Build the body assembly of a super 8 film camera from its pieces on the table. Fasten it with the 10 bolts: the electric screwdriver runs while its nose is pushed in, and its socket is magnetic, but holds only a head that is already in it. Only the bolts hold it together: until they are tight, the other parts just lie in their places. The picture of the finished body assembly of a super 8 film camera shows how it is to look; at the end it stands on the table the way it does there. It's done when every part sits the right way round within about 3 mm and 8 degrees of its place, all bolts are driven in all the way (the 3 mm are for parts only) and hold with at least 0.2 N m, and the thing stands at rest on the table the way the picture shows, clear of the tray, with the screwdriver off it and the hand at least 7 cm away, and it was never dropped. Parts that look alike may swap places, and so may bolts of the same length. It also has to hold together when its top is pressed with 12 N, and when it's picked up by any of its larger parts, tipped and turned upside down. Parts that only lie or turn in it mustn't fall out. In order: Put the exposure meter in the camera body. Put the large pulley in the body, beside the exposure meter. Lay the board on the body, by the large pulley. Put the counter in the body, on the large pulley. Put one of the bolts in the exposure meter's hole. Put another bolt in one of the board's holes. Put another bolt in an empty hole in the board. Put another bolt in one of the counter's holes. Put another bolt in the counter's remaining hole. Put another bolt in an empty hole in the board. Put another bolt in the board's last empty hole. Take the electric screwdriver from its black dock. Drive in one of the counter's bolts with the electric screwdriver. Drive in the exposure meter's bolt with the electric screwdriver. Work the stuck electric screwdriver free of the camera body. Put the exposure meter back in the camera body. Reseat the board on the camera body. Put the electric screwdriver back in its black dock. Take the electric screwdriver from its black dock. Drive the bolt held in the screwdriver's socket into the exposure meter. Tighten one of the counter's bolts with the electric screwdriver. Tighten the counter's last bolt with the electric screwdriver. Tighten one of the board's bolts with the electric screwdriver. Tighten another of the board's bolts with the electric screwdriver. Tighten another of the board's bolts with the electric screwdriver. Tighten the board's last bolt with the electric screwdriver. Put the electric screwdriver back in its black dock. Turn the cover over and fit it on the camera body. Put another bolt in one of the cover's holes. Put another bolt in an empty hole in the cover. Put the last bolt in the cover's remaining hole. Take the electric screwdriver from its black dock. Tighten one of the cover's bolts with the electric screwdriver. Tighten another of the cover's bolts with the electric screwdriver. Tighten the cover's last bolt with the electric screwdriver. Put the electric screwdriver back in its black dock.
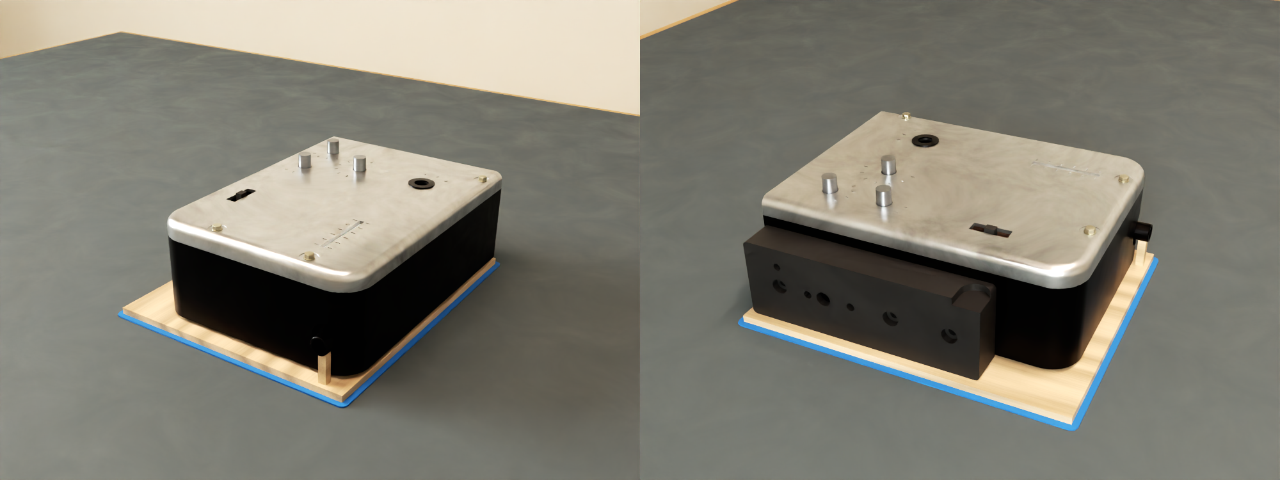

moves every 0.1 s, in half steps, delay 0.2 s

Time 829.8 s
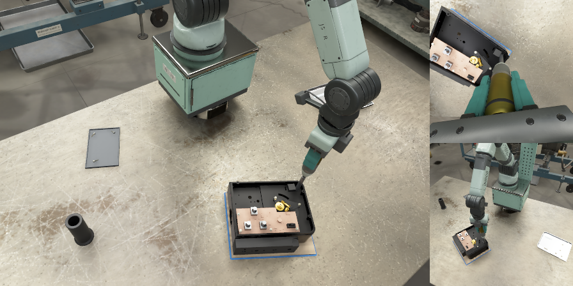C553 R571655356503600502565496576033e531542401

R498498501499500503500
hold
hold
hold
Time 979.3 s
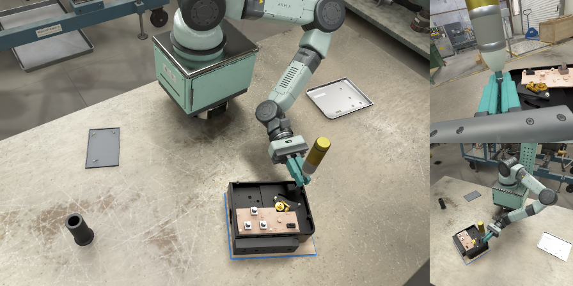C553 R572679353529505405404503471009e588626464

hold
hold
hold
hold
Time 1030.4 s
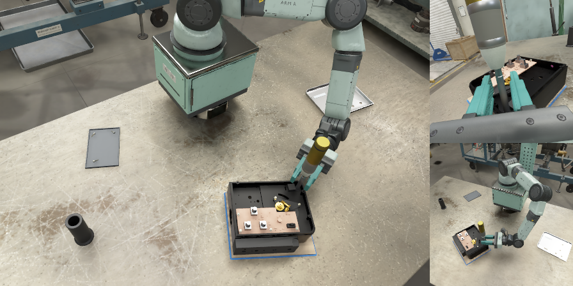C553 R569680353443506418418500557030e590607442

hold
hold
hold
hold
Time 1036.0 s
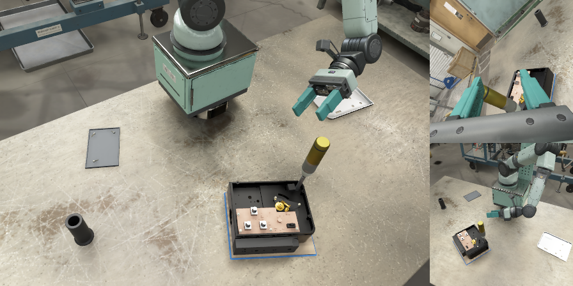C553 R563634373437531429453558567060e568553458

R495468492502520458500
R498472489506522456500
R500478486508522455500
R504484483509524457500
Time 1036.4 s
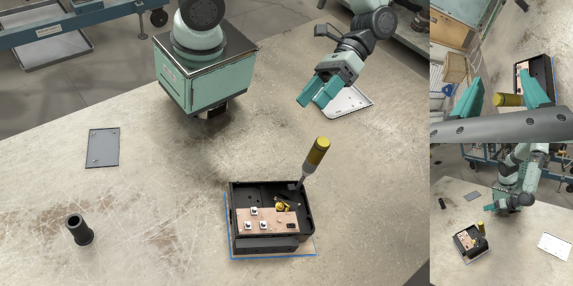C553 R561625372441550437482568571060e555540454

R506488482511526458500
R506494480514530454500
R510500478516530454500
R513504475519532455500
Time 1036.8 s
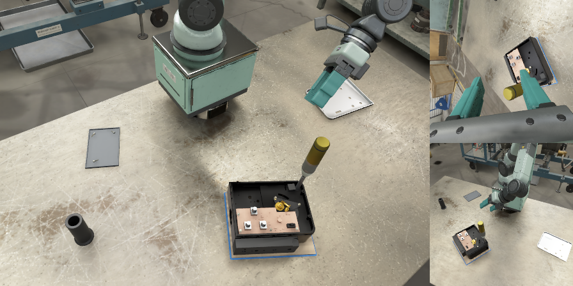C553 R562621369451572451518563576060e544533447

R515508472521532454500
R516514469524534455500
R518518468528534454500
R518520468529532459500
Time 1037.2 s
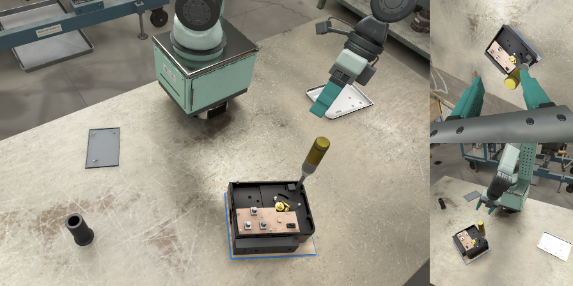C553 R564622363470591473554540574060e538531438

R517520471527530464500
R514518477522522475500e508518455
R508516486514512484500
R503516493506506491500
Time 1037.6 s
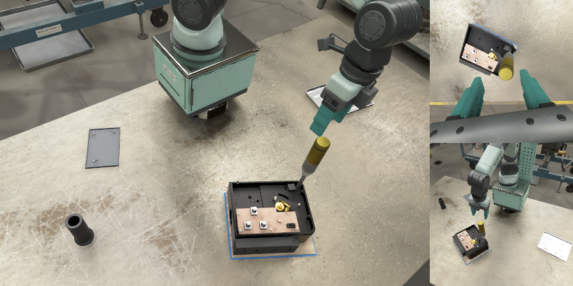C553 R568626357496600497578505562060e537533425

R501516497
R500514500500500500500
R500510500
hold
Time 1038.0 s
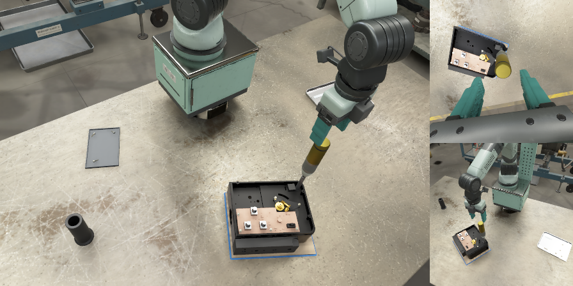C553 R569629354504600504582495557060e539535420

hold
hold
hold
hold
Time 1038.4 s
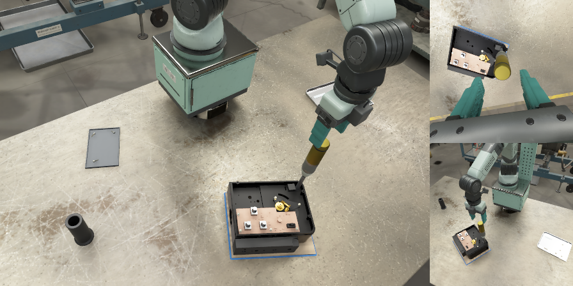C553 R569630354503600503582495557060e539536420

hold
hold
hold
hold
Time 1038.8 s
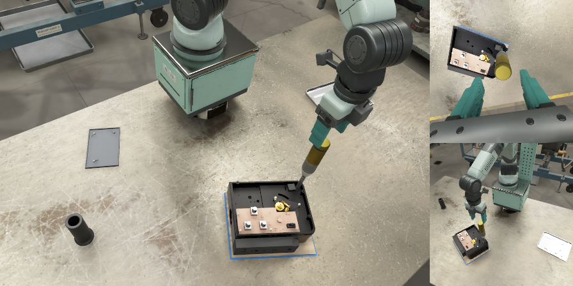C553 R569630354503600503582495557060e539536420

hold
hold
hold
hold
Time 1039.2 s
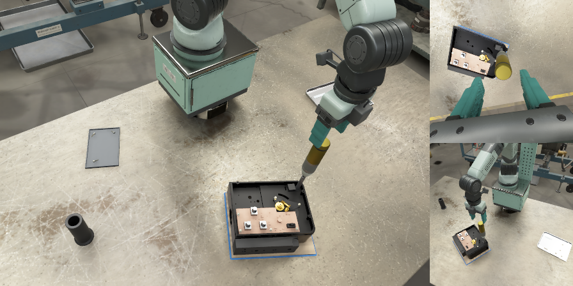C553 R569630354503600503582495557060e539536420

hold
hold
hold
hold
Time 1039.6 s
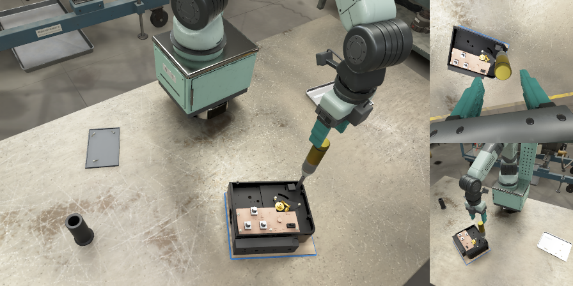C553 R569630354503600503582495557060e539536420

hold
hold
hold
hold
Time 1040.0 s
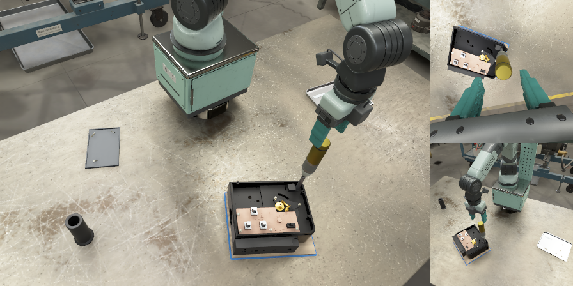C553 R569630354503600503582495557060e539536420

hold
hold
hold
hold
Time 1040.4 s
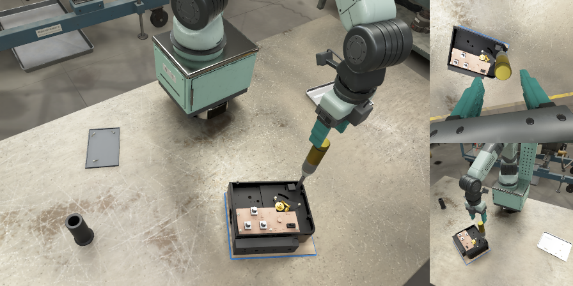C553 R569630354503600503582495557060e539536420

hold
hold
hold
hold
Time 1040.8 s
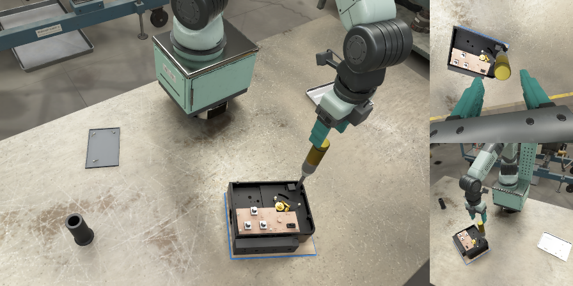C553 R569630354503600503582495557060e539536420

hold
hold
hold
hold
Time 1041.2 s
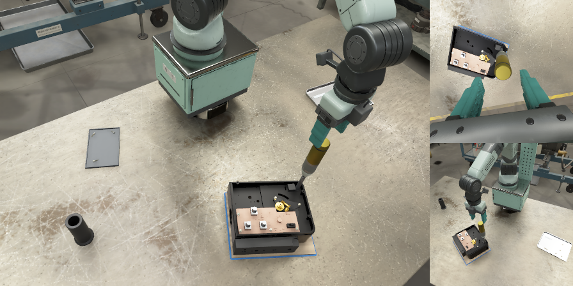C553 R569630354503600503582495557060e539536420

hold
hold
hold
hold
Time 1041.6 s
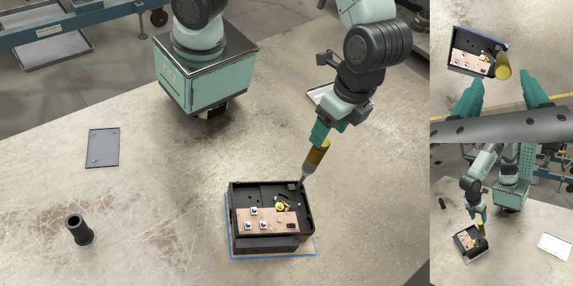C553 R569630354503600503582495557060e539536420

hold
hold
hold
hold
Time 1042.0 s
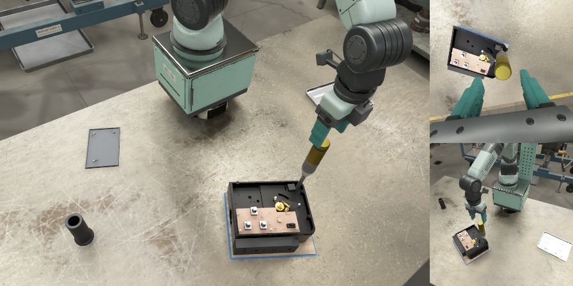C553 R569630354503600503582495557060e539536420

hold
hold
hold
hold
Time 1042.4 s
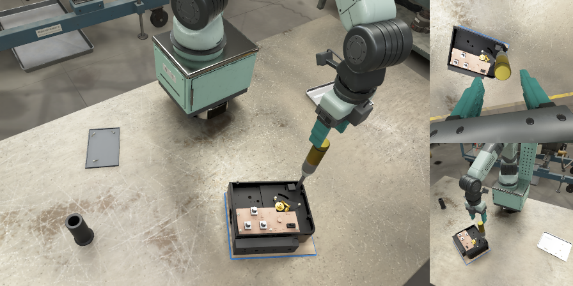C553 R569630354503600503582495557060e539536420

hold
hold
hold
hold
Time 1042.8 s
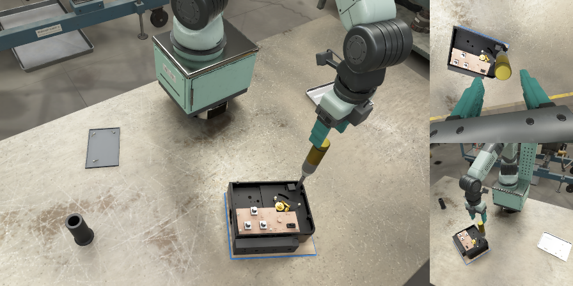C553 R569630354503600503582495557060e539536420

hold
hold
hold
hold
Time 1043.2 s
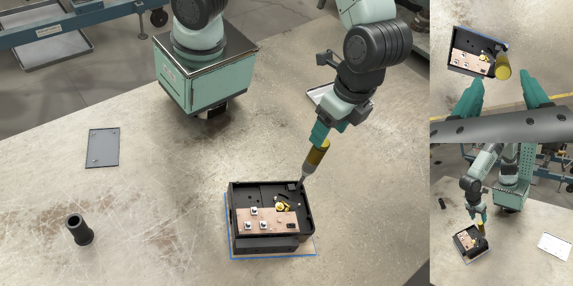C553 R569630354503600503582495557060e539536420

hold
hold
hold
hold
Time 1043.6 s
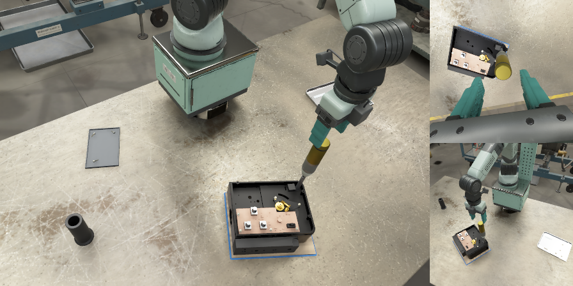C553 R569630354503600503582495557060e539536420

hold
hold
hold
hold
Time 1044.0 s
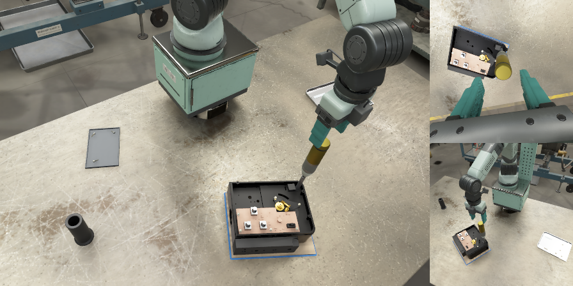C553 R569630354503600503582495557060e539536420

hold
hold
hold
hold
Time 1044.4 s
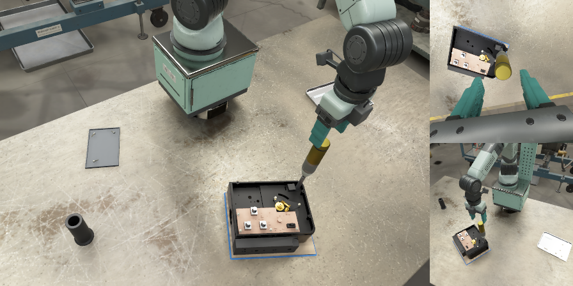C553 R569630354503600503582495557060e539536420

hold
hold
hold
hold
